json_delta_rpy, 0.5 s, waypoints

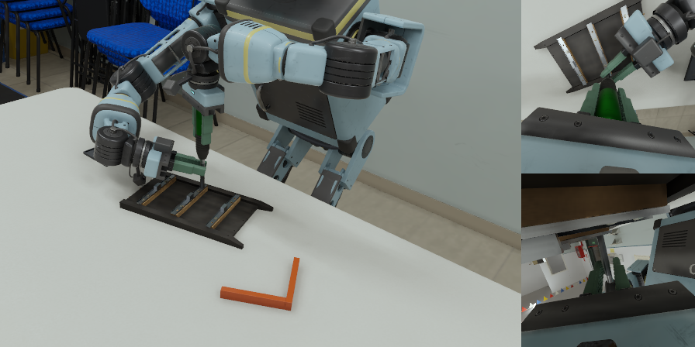R 449 26 835, -63 75 -20, -77 -64 0, 19. L 451 29 921, -1 0 -100, -33 -94 0, 31. Base. Camera 1242 784 1461, -70 -51 -50, -63 77 8

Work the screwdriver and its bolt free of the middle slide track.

{"right": {"position": {"x": 0.3, "y": -0.8, "z": 0.9}, "rotation": {"roll": 0.2, "pitch": 0.0, "yaw": -20.9}}, "left": {"position": {"x": 0.2, "y": -0.4, "z": -1.0}, "rotation": {"roll": -0.5, "pitch": -0.6, "yaw": 0.0}, "grip": 0.00}, "base": {"forward": 0.0, "left": 0.1, "turn_left": 0.0}}
